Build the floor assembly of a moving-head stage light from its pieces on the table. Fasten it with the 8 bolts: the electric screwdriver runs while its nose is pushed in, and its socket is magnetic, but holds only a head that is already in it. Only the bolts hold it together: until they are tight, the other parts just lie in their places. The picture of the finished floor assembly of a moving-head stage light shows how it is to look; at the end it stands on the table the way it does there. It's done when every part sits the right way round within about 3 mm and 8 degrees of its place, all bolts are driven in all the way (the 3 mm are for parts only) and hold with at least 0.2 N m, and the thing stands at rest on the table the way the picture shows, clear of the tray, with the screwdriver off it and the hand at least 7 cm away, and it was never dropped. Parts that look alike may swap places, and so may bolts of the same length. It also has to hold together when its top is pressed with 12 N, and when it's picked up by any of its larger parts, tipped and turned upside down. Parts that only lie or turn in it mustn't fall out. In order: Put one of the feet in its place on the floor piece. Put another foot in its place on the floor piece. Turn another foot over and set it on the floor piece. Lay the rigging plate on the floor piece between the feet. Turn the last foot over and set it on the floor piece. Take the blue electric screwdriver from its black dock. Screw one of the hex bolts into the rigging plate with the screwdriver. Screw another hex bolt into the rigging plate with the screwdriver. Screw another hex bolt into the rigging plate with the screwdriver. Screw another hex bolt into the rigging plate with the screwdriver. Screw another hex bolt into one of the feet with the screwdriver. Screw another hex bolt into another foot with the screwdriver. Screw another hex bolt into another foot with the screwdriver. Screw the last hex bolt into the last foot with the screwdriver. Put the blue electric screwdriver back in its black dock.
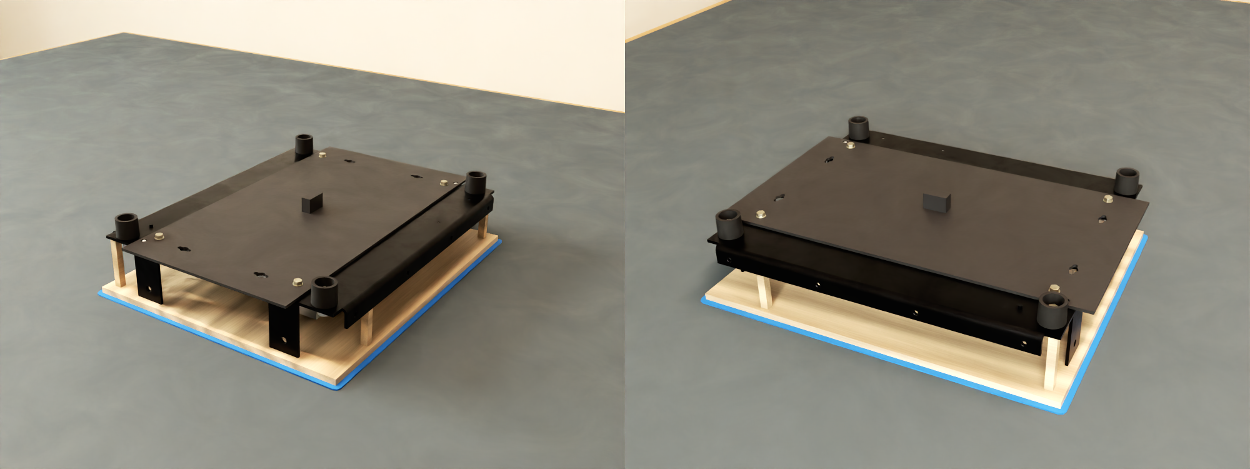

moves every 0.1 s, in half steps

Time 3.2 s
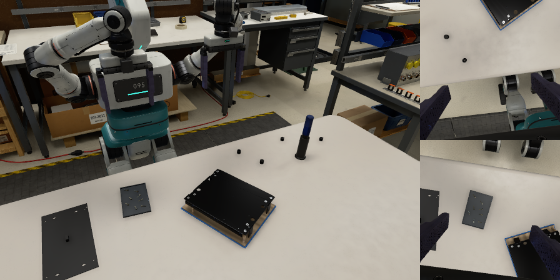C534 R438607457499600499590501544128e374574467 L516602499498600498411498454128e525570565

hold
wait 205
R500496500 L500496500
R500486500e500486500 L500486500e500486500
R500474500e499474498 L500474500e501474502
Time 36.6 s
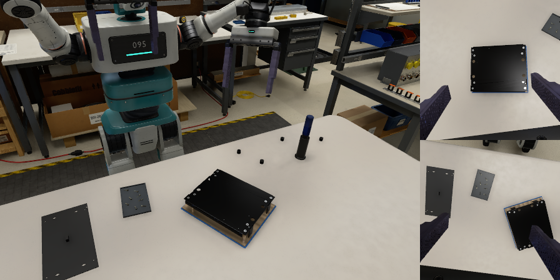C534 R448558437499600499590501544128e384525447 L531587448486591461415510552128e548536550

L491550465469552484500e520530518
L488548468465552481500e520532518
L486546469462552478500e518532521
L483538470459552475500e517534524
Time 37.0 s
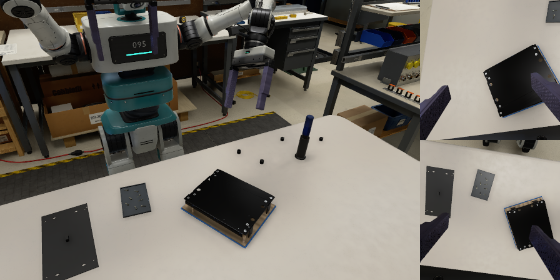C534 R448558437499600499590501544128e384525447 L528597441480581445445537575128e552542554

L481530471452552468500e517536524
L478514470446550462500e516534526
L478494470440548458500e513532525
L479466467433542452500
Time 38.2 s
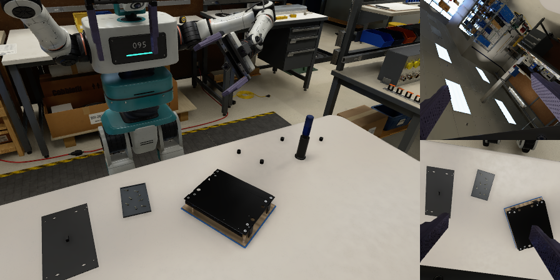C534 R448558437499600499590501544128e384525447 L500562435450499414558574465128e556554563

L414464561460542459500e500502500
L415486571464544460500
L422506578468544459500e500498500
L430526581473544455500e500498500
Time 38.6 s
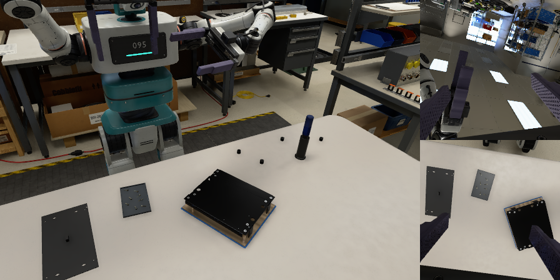C534 R448558437499600499590501544128e384525447 L482559451424497435559539429128e556554564

L443546583477544453500
L457562582483542453500e499500498
L475574577487540452500
L492584571490538450500e501498497
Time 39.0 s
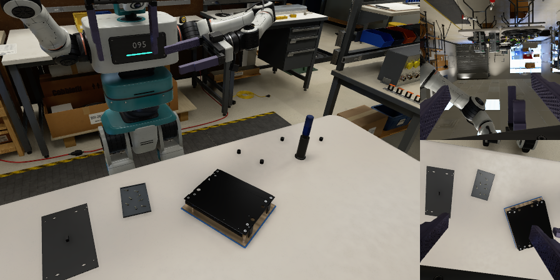C534 R448558437499600499590501544128e384525448 L473572469410520461542509409128e556554564

L507588566492534450500
L524590559496530448500e499498498
L538588552498528448500
L550584544500524449500e499498496
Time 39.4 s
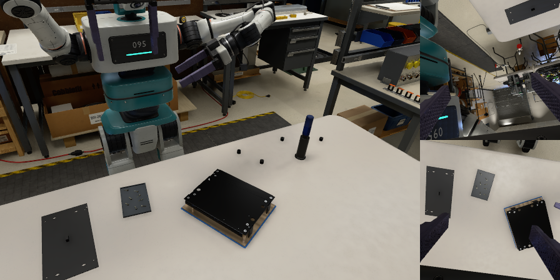C534 R448558437499600499590501544128e384525447 L478592483417553480519493402128e556554565

L561578538501520451500
L569570532501516451500e499498498
L575560526504514452500
L578552521504512454500e501498496
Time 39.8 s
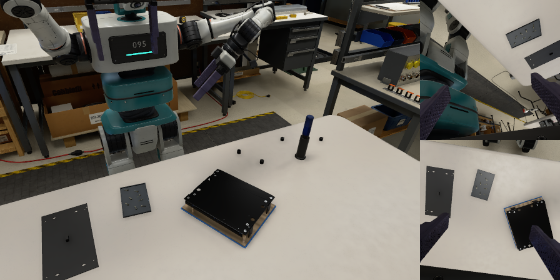C534 R448558437499600499590501544128e384525447 L493607490440579490503490401128e556553565

L578542516503508456500
L579534514503506461500
L577526512503504463500
L572520510504502464500e501500497
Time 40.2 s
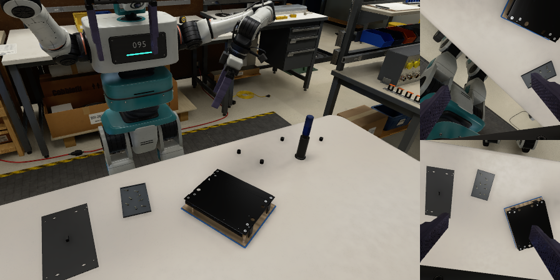C534 R448558437499600499590501544128e384525447 L511614493466594494495492400128e556553565

L566512506503500467500
L562508505502500471500
L555504505502500476500
L546502504503498478500
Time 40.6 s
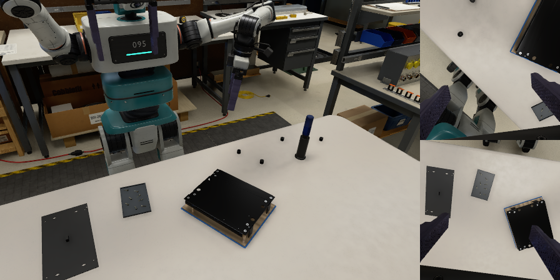C534 R448558437499600499590501544128e384525447 L525616494487599496494495400128e556553565

L539500503501498480500
L532498501501500485500e501504497
L524498502500500489500
L515500501500498494500
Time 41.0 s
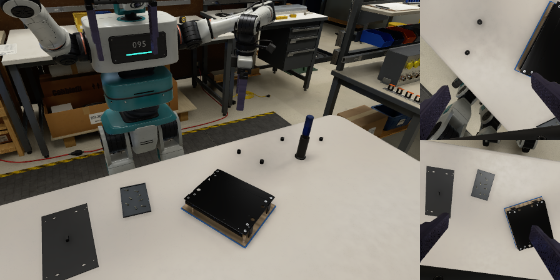C534 R448558437499600499590501544128e384525447 L532616495499600497495497400128e556553565

L507500502501500496500
L503500501
hold
hold
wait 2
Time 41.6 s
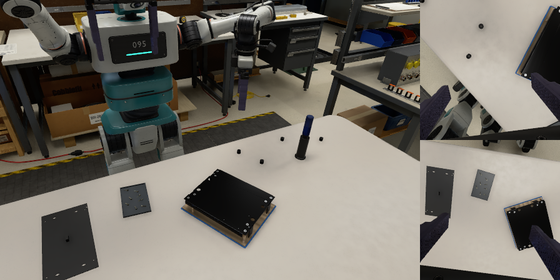C534 R448558437499600499590501544128e384525447 L533616495501600497494497400128e556553565

R496506499 L502506499500500500460
R485520495e476500498 L511524500500500500460
R471536491e455498499 L520544501500500500460
R461550491e440500499 L529562502
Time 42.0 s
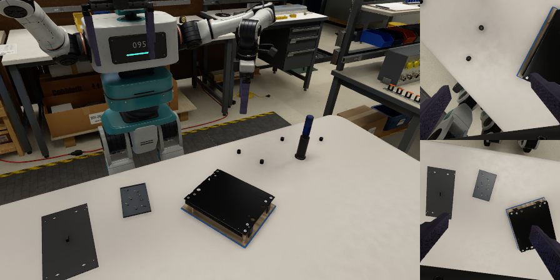C534 R445562436499600499590501544128e379525447 L535621495501600497494497400115e557556565

R454562491 L537578503500498500460
R449570489 L543586501500500500460
R446576486e432532482 L544590499500500500461
R441580485 L545592501
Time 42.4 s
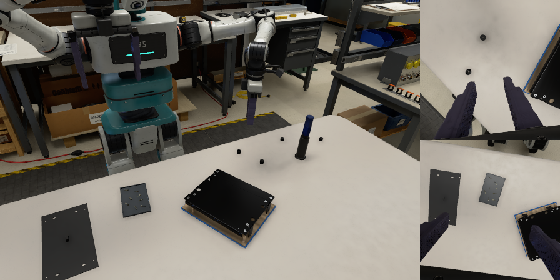C534 R434578433499600499590501544128e364530444 L544640495500600498495498400036e558563566

R442578487 L544592503
R442576487 L543590501
R441576485e439540497 L545588501
R441576485 L546590503e503532490
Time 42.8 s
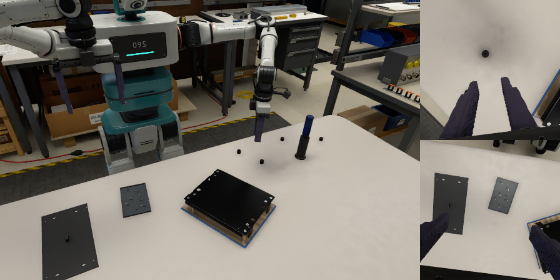C534 R421595430499600499590501544128e349540442 L554660496500600498495498400036e559568565

R442576487 L541586502
R445578488e444544505 L530572502
R445576488 L520554501e501522491
R442576487 L509538501
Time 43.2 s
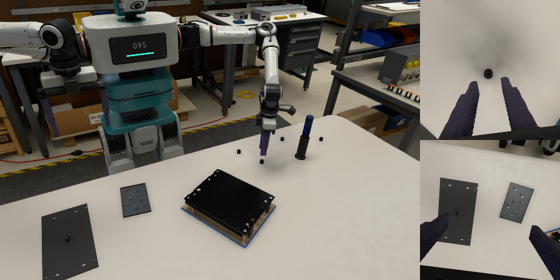C534 R409612427500600499590501544128e337551443 L561676496500600498495498400036e559574561

R447570488 L502524499
R458558490e461528510 L499512496
R468548493 L500508500e501500497
R479532495
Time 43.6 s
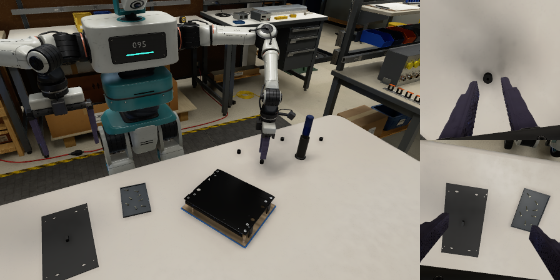C534 R399626425500600499590501544128e328559446 L561680496500600498495498400036e559575559

R488518496
R494508496
R496506499
hold
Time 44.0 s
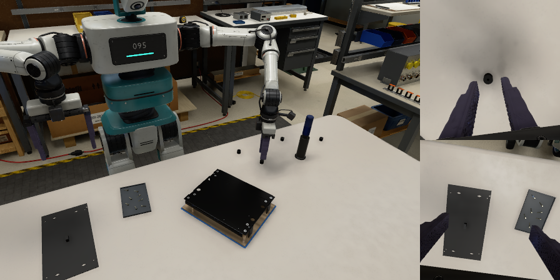C534 R397629425499600499590501544128e326561446 L561680496500600498495498400036e559576560

hold
R500500500
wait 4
L500502500
L501512502
L502522506
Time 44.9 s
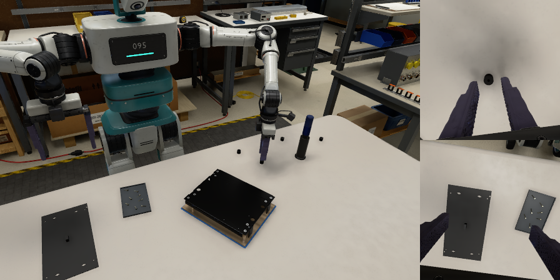C534 R397629425499600499590501544128e326561446 L561682497500600498495498400036e559576560

L503528503e499520503
L501530502
L501526502
L500518500497500499500
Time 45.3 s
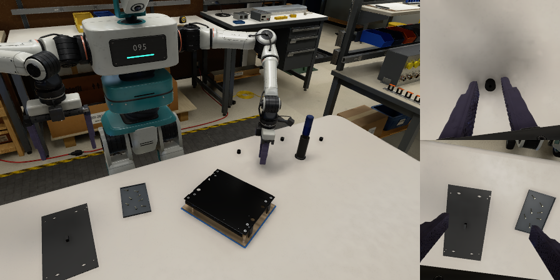C534 R397629425499600499590501544128e326562447 L562688497500600498495498400036e559580559

L499514498
L499508498500500500500
L499504498
hold
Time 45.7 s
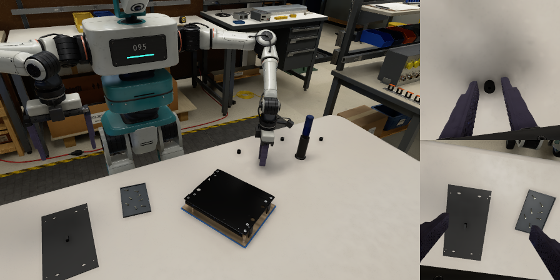C534 R397629425499600499590501544128e326562447 L561689497501600497495497400036e559581558

hold
L500500500500500500464
hold
hold
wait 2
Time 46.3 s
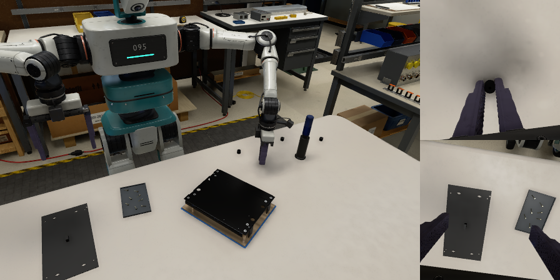C534 R397629425499600499590501544128e326562447 L561689497501600497495497400016e559581558

hold
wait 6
L500496500
L500482500
L497468503
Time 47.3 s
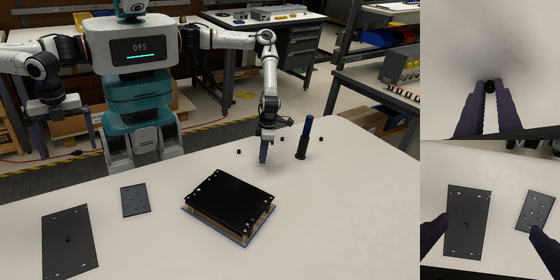C534 R397629425499600499590501544128e326562447 L561687497501600497495497400016e559580559

L488464513
L483472517
L488504513
L497532503
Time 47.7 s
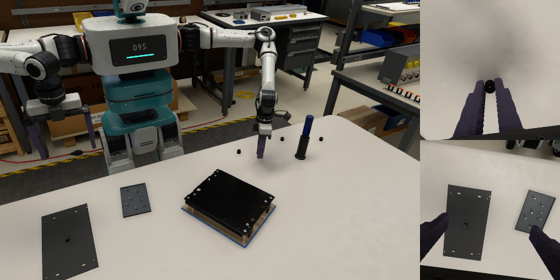C534 R397629425499600499590501544128e326562447 L559684500501600497495497400016e559579563

L500536500
L498524501
L500512500
hold
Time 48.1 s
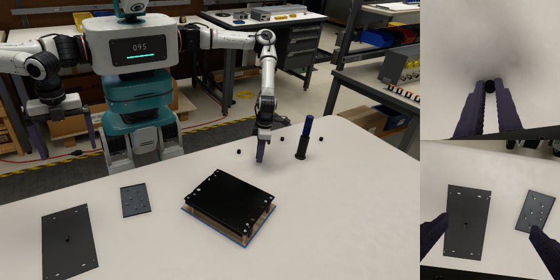C534 R397629425499600499590501544128e326562447 L559689500501600497495497400016e559581561

L500502500
L498502501
L498504501
L498504501500500500515
L500502500500500500514
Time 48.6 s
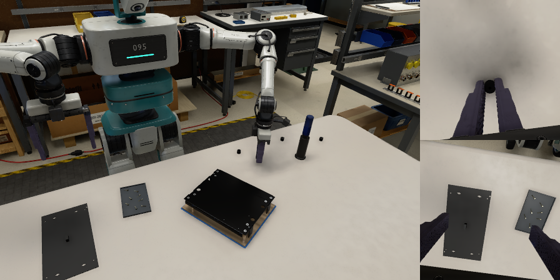C534 R397629425499600499590501544128e326562447 L559689500501600497495497400016e559581561

hold
hold
hold
hold
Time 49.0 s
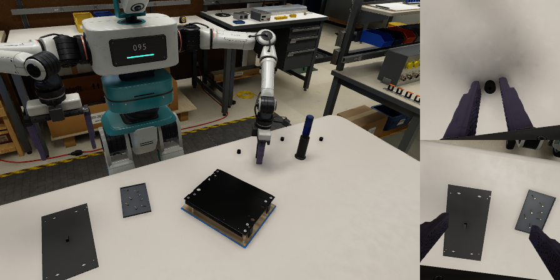C534 R397629425499600499590501544128e326562447 L559690500501600497495497400030e559581561

L500496500
L500480500
L500466500500498500506
L501468502499488503500
